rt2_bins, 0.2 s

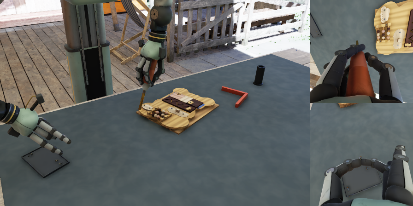R 525 -344 103, 0 71 -70, 100 0 0, 0, tips 0 -8 128, 23 87 141, 0 6 130, -23 77 145. L 533 9 211, 2 -23 -97, 0 97 -23, 27, tips 0 15 144, 23 0 146, 0 -30 147, -23 -1 146. Base. Camera 1332 -454 644, -74 45 -50, 52 85 0

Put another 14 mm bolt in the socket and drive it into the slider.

0 128 128 128 128 128 128 255 128 128 128 128 128 128 128 128 128 128 128 128 126 94 129 110 130 128 231 128 128 128 128 128 128 128 128 128 128 128 128 128 128 128
